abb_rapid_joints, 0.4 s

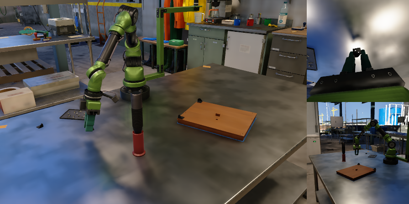R joints 35 36 -23 101 -7 43 38, 246 -399 51, -6 -24 -97, 96 -27 0, 21. Camera 1079 -730 534, -71 57 -40, 63 78 -2
MoveAbsJ [35.1,35.6,-23.4,101.0,-7.1,42.9,38.1], vmax, fine, tool0;
g_MoveTo 20.8;

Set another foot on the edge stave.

MoveAbsJ [26.9,29.2,-18.9,107.1,-11.1,40.4,32.6], vmax, fine, tool0;
g_MoveTo 0.4;
